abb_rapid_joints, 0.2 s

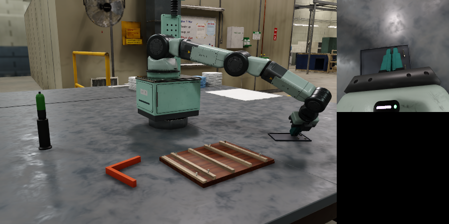R joints -30 95 3 25 31 86 49, 442 377 21, -58 31 -75, 47 88 0, 6. Camera 1164 -663 371, -85 48 -22, 50 87 0
MoveAbsJ [-29.9,94.5,3.4,24.6,30.8,85.5,49.0], vmax, fine, tool0;
g_MoveTo 6.0;

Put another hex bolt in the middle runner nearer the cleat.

MoveAbsJ [-29.9,94.2,3.4,25.2,30.8,85.3,48.8], vmax, fine, tool0;
g_MoveTo 0.3;
